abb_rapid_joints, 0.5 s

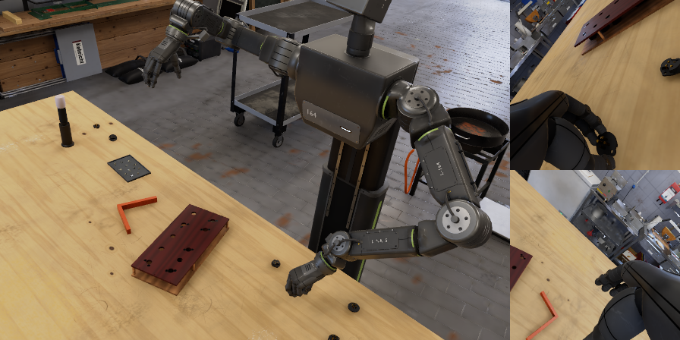R joints -65 72 93 128 88 -81 20, 357 -427 1205, 0 0 -100, 100 0 0, 81, tips 13 -10 103, 18 89 104, 3 89 105, -11 90 102, -24 88 86. L joints 56 53 -114 112 -2 -34 75, 372 148 795, 2 -1 -100, -79 61 -2, 20, tips 12 -17 105, 20 -52 106, 6 -48 106, -8 -35 49, -18 -34 45. Torso joints 817. Base. Camera 1133 597 1787, -63 -53 -57, -68 73 8
T_ROB_R: MoveAbsJ [-64.7,71.9,92.9,128.0,87.9,-81.3,20.2], vmax, fine, tool0;
T_ROB_R: g_MoveTo 80.6;
T_ROB_R: Set_thumb [12.5,-10.3,103.3];
T_ROB_R: Set_index [17.8,89.0,104.3];
T_ROB_R: Set_middle [3.3,89.5,105.3];
T_ROB_R: Set_ring [-10.6,89.9,102.2];
T_ROB_R: Set_little [-23.7,87.8,85.8];
T_ROB_L: MoveAbsJ [55.6,53.0,-113.6,112.0,-2.5,-34.2,75.3], vmax, fine, tool0;
T_ROB_L: g_MoveTo 20.1;
T_ROB_L: Set_thumb [12.5,-17.3,104.7];
T_ROB_L: Set_index [20.4,-51.9,105.6];
T_ROB_L: Set_middle [5.6,-48.1,105.5];
T_ROB_L: Set_ring [-8.4,-34.8,49.3];
T_ROB_L: Set_little [-17.8,-34.3,44.5];
Set_torso [817.2];
Set_base [0.0,0.0,0.0];

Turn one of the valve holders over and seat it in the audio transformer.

T_ROB_R: MoveAbsJ [-64.7,71.9,92.8,128.0,87.8,-81.2,20.2], vmax, fine, tool0;
T_ROB_R: Set_index [18.8,89.0,104.3];
T_ROB_R: Set_ring [-10.5,67.9,100.2];
T_ROB_R: Set_little [-23.2,76.3,89.8];
T_ROB_L: MoveAbsJ [56.1,53.1,-114.1,112.3,-2.3,-34.3,75.4], vmax, fine, tool0;
T_ROB_L: g_MoveTo 4.8;
T_ROB_L: Set_thumb [13.6,-24.6,103.8];
T_ROB_L: Set_index [19.3,-46.7,104.5];
T_ROB_L: Set_middle [5.6,-45.7,104.1];
T_ROB_L: Set_ring [-8.4,-34.8,50.7];
T_ROB_L: Set_little [-17.4,-34.3,44.6];
